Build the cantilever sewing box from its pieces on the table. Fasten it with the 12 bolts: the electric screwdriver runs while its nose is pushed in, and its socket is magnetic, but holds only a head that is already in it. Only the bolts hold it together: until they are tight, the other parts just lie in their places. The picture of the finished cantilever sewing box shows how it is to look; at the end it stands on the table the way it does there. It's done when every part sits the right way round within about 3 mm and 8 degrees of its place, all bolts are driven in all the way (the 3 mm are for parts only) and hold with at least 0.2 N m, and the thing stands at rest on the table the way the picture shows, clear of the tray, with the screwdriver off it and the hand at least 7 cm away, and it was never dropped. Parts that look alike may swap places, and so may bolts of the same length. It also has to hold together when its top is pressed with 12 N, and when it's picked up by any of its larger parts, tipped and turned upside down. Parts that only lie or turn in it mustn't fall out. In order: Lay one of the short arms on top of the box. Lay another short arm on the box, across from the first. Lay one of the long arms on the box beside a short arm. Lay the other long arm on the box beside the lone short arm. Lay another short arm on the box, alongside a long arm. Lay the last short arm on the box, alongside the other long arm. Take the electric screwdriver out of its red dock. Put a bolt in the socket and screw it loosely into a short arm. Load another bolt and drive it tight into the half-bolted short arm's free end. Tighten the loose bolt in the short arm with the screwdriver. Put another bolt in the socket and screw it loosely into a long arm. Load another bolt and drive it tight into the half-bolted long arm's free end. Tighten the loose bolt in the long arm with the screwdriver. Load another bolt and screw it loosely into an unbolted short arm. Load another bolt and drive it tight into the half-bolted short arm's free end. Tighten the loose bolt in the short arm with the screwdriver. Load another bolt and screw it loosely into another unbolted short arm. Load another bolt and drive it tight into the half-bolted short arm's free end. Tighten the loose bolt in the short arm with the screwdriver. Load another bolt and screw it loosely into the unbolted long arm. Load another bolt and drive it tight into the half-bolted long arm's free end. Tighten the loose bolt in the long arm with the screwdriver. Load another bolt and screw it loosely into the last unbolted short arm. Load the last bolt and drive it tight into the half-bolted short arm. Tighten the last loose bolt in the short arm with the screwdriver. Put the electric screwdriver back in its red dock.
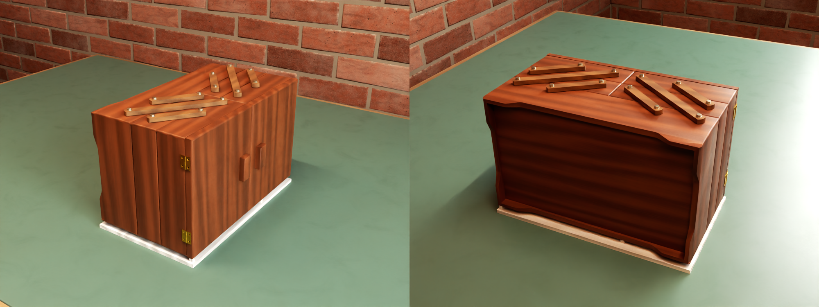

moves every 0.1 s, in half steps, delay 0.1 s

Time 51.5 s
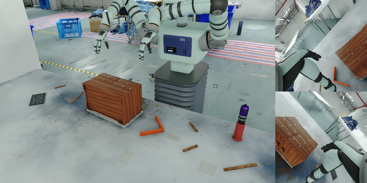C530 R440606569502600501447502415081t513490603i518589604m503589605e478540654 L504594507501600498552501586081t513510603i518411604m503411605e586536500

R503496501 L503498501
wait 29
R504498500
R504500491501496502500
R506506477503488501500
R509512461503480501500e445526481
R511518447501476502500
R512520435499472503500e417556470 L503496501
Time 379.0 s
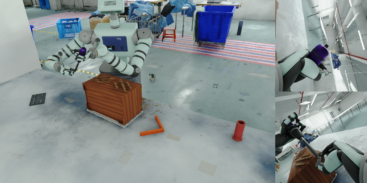C530 R398633546598522502501504400000t516535589i516545591m505538553e332645636 L405596529414459468487458590000t514474603i516469599m505463571e486654592

L500496508
L500494508
L499492512496498498500
L495486524486494493500e500500500
L492484534475490489500e506498496
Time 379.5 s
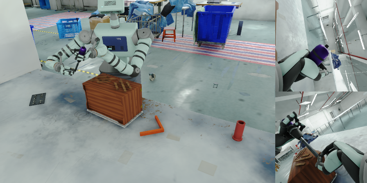C530 R398633546598522502501504400000t516535590i516545591m505538553e332645636 L404595531414460469485461591000t514474603i516469599m505463571e485654593

L490486537471490488500
L492488532475490487500
hold
L500496506496498498500
hold
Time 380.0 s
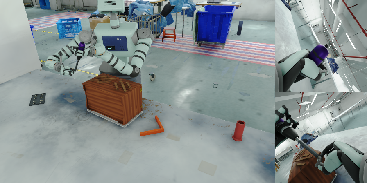C530 R398633546598522502501504400000t516535590i516545591m505538553e332645636 L402592538413462469475481595000t514474603i516469599m505463571e485654593

hold
L502498504498504500500
L501496510490524503500e529502488
L497494516480546505500e555498477
L499494520476554505500
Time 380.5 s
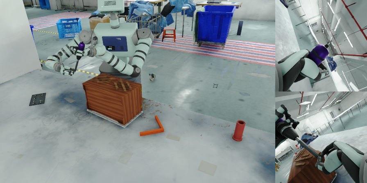C530 R398633546598522502501504400000t516535590i516545591m505538553e332645636 L401592540410460483487486598000t514474603i516469599m505463571e491654590

L503496520474556505500
L507498522474558505500
L509498520476554505500
L511498511486534503500
hold
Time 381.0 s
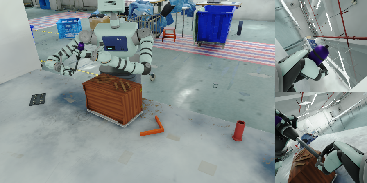C530 R398633546598522502501504400000t516535590i516545591m505538553e332645636 L401592546416458535535507593000t514474603i516469599m505463570e508641579

Rt502510493
hold
hold
hold
L502496502498502500500
L505496510490520503500
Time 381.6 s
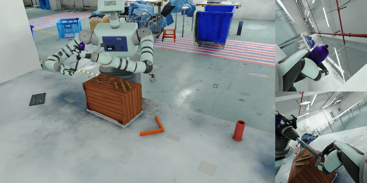C530 R398633546598522502501504400000t516535590i516545591m505538553e332645636 L401592546417458538538508592000t514474603i516469599m505463570e508640579

L507496516480540503500
L511498517476552503500e496422470
L515500515476556503500
L517500513474556505500
L517500515474556505500
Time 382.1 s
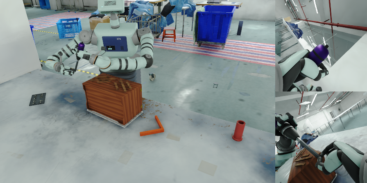C530 R398633546598522502501504400000t516535590i516545590m505538553e332645636 L404593550442465574570525567000t514474603i516469599m505463570e504624573

L513498511482538501500
hold
L506494504496504500500
hold
hold
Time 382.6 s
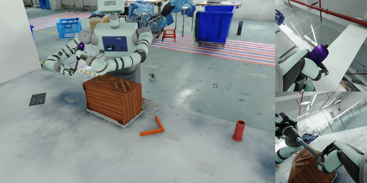C530 R398633546598522502501504400000t516535590i516545590m505538553e332645636 L406593552461472588582532547000t514474603i516468599m505463570e497618573

hold
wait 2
Rt501510494
Rt501505497i501496498
Rt500499500i500499500
Ri500501500
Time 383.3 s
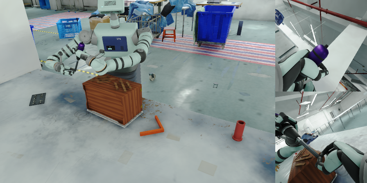C530 R398633546598522502501504400000t516535590i516545591m505538553e332645636 L406593552461472588582532547000t514474603i516468599m505463570e497618573

Rt500498500i500502500
Rt500497500i500503500
Rt500496500i499504500 L502496504496500500500
Rt500496500i499504500
Ri499503499
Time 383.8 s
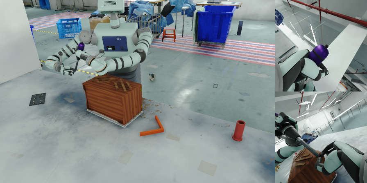C530 R398633546598522502501504400001t516530590i515550591m505538553e332645636 L406593552461473588582533546000t514474603i516468599m505463570e496618573

hold
Ri501500500m500499502
Rt499498500i500500501m500500505
Rm500500506
Rm500500505
Rt499499501m500500505
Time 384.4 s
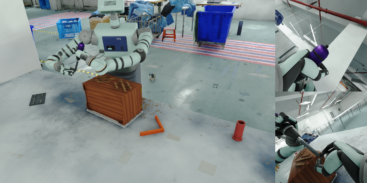C530 R398633546598522502501504400004t516528590i515551591m505537558e332645636 L406593552461473588582533546000t514474603i516468599m505463570e497618573

Rm500499503
Rm500500503
hold
hold
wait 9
R500496504 L504492504
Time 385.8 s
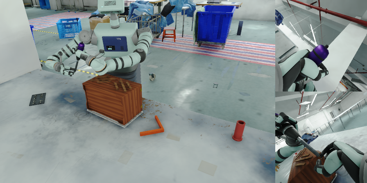C530 R398633546598522502501504400005t515527591i515551591m505537562e332645636 L406593552461473588582533546000t514474603i516468599m505463570e497618573

R494494502 L506488504
R492492496498500502500 L512480503500498500500
R493486488496502506500 L522472501500496498500
R511482475495504512500 L538466494500492494500
R538482462493504518500 L553460487501486490500
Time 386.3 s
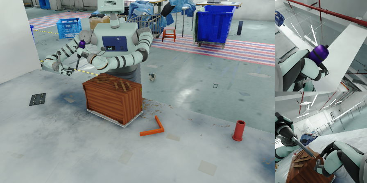C530 R397631543597526500500502400005t515527591i515551591m505537562e332642633 L410588551458473587581531549000t514474603i516468599m505463570e503616571

R562484455491506523500 L569462478501480488500
R576486452491506525500 L579472472501478486500
R584486453489506527500 L583480471501478484500
R588486453489508527500 L584486469501478484500
R590486453489508525500e564486424 L584490467499476484500
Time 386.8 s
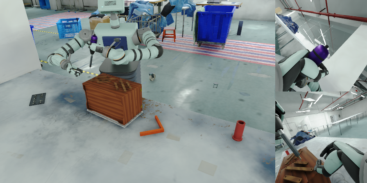C530 R417629529588547493496492400005t515527591i515551591m505537562e341634615 L430582542437478575573518566000t514474603i516468599m505463570e529609573

R590488453489508525500 L582494465499476484500e571460522
R590488455489508527500 L582500463501478484500
R590488455489508527500 L580506464501478484500e556464527
R588488455489508525500 L578512466501478484500e548464527
R582488457489508525500 L576516466501480486500
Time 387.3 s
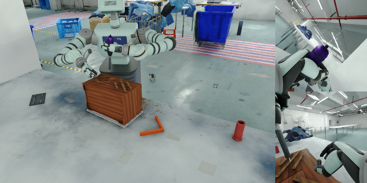C530 R441628515574565483493482402005t515527591i515551591m505537562e362629597 L452585531420488558558507581000t514474603i516468599m505463570e548599581

R566488466489506521500 L570522466501480486500
R545492480493504514500 L560532469499480486500
R526496491496504508500 L543534478499484488500
L523532489499490490500
R498496502 L508524498500494494500
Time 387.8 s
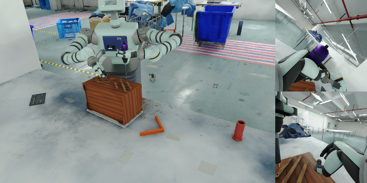C530 R452627509565573477492476403005t515527591i515551591m505537562e374625591 L467595522411496545545501589000t514474603i516468599m505463570e556598586

L500514502
L496504504
L496498504500500498500
L498496504
hold
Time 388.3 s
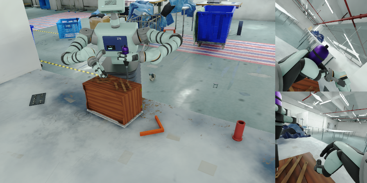C530 R452627508565572477492476403005t515527591i515551591m505537562e374625591 L467597522410497544544500590000t514474603i516468599m505463570e556599587

hold
hold
hold
hold
hold
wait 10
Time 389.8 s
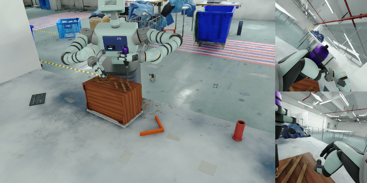C530 R452627508565572477492476403005t515527591i515551591m505537562e374625591 L467597522410497544544500590000t514474603i516468599m505463570e556599587

hold
hold
hold
hold
hold
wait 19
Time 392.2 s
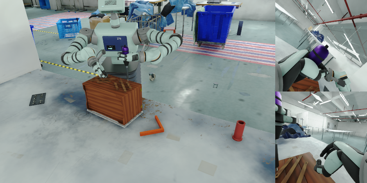C530 R452627508565572477492476403005t515527591i515551591m505537562e374625591 L467597522410497544544500590000t514474603i516468599m505463570e556599587

hold
hold
hold
hold
hold
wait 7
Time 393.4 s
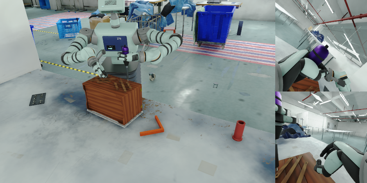C530 R452627508565572477492476403005t515527591i515551591m505537562e374625591 L467597522410497544544500590000t514474603i516468599m505463570e556599587

hold
hold
hold
hold
hold
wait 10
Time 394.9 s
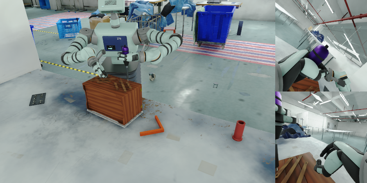C530 R452627508565572477492476403005t515527591i515551591m505537562e374625591 L467597522410497544544500590000t514474603i516468599m505463570e556599587

hold
hold
hold
hold
hold
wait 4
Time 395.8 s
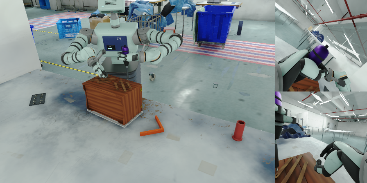C530 R452627508565572477492476403005t515527591i515551591m505537562e374625591 L467597522410497544544500590000t514474603i516468599m505463570e556599587

hold
hold
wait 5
L496498504
L490502509
L489504511
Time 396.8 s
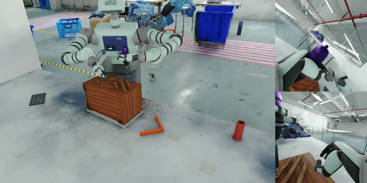C530 R452627508565572477492476403005t515527591i515551591m505537562e374625591 L466598522410497544544500590000t514474603i516468599m505463570e556600587

L492502508
L496500506
L498500504
hold
L498498502
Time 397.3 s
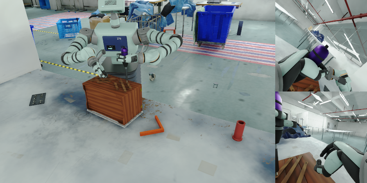C530 R452627508565572477492476403005t515527591i515551591m505537562e374625591 L466599523410497544544500590000t514474603i516468599m505463570e556601587

hold
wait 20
L498496504
hold
L498498504
hold
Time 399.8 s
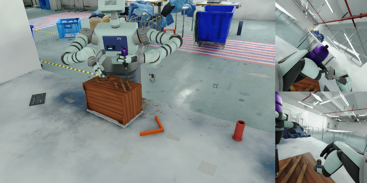C530 R452627508565572477492476403005t515527591i515551591m505537562e374625591 L466600523410497544544500590000t514474603i516468599m505463570e556601587

hold
hold
hold
hold
hold
hold
hold
hold
hold
hold
hold
hold
hold
hold
hold
hold
hold
hold
L498496504
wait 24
L498490504
L498488504
L498490504
hold
